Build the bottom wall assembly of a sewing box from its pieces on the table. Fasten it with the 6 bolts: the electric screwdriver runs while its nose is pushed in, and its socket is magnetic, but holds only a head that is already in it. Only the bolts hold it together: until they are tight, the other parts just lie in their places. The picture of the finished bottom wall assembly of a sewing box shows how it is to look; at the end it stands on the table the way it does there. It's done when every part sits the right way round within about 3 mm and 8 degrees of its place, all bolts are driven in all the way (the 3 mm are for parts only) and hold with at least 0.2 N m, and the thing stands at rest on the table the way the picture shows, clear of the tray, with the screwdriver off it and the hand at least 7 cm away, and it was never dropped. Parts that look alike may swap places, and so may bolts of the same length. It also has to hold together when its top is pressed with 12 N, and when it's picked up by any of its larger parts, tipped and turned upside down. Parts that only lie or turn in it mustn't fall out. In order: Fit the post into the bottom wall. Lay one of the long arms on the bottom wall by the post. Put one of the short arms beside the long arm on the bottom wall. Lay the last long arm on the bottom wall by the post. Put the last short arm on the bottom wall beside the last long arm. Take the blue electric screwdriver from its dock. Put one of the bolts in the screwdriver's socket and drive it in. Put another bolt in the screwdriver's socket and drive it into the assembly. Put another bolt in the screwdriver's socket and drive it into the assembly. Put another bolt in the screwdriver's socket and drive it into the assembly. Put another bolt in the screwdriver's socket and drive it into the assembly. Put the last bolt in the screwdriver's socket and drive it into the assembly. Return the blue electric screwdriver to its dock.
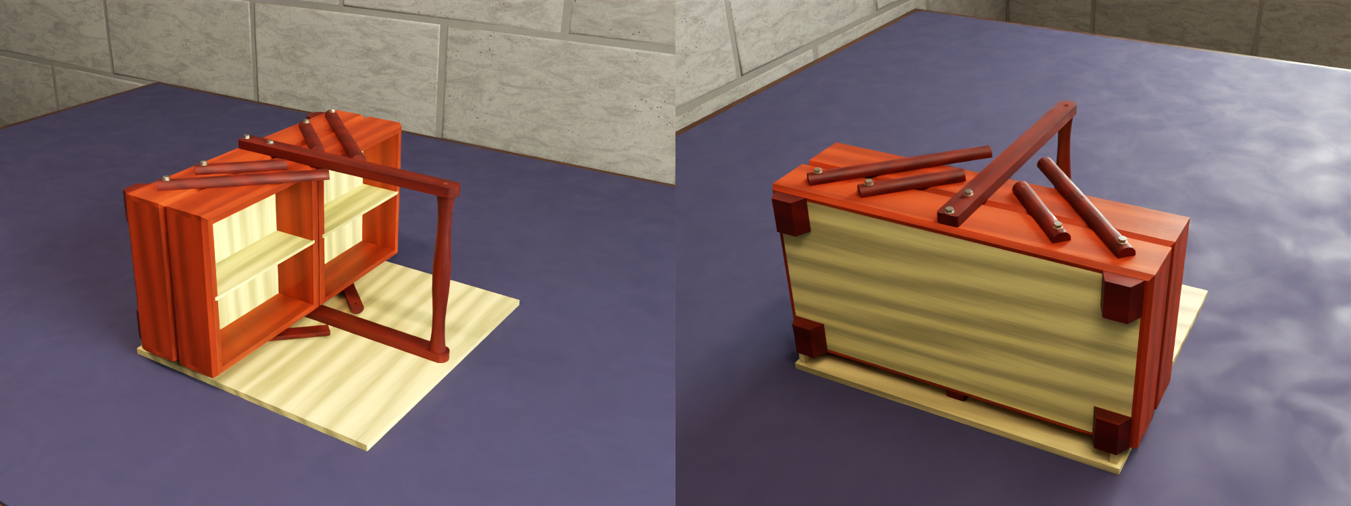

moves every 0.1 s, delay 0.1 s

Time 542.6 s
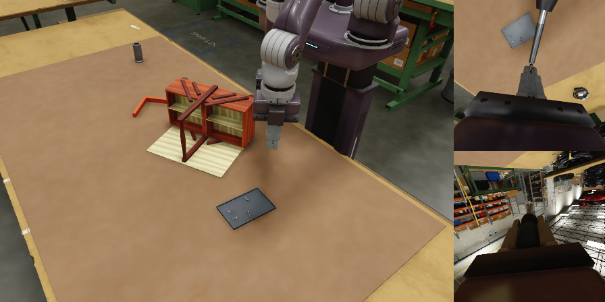C540 R530624444491513401600500491034e535547502 L526628410501600501600500491002e558521446

hold
hold
hold
L500499501
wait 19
L500499502
L500499505
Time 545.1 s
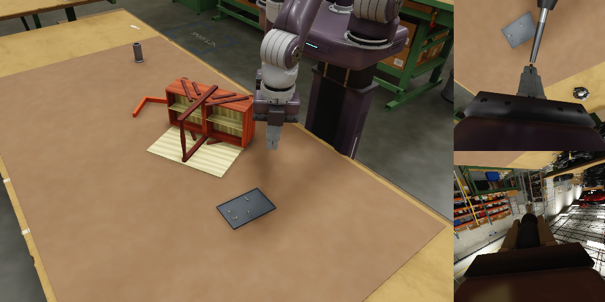C540 R530624444491513401600500491034e535548502 L526628410500600501600500491002e558521446

L501498508
L501498509
L501498509
L501498508
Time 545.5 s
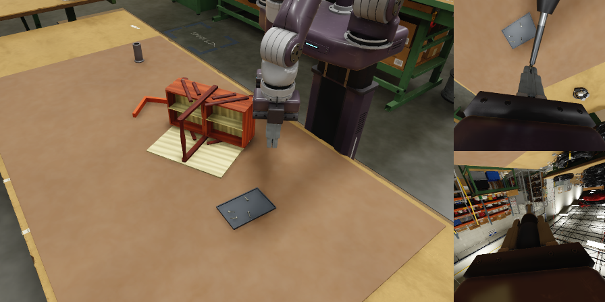C540 R530624444491513401600500491034e535548502 L526628412500600500600500491002e558520448

L502499507
L502499506
hold
hold
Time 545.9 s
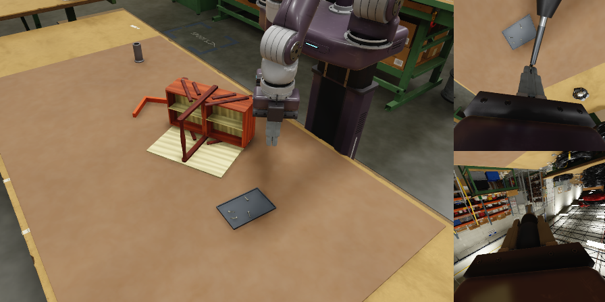C540 R530624445491513401600500491034e535548502 L526628413500600500600500491002e558520448

hold
L502500502
L503501501
L503500500
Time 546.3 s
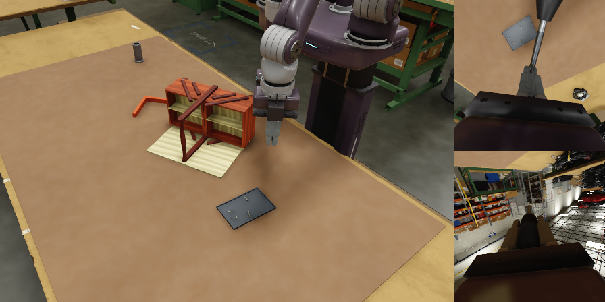C540 R530624444492514401600500491034e535547502 L527628413500600501600500491002e559519448

L502500501
hold
hold
hold
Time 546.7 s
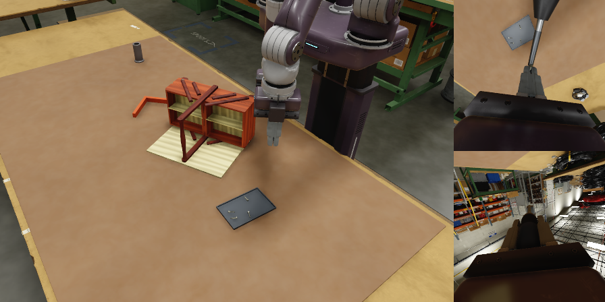C540 R530624444491515402600500491034e535547502 L527628413500600501600500491002e559519448

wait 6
L500501499
L500501496
L499501494
L498501495
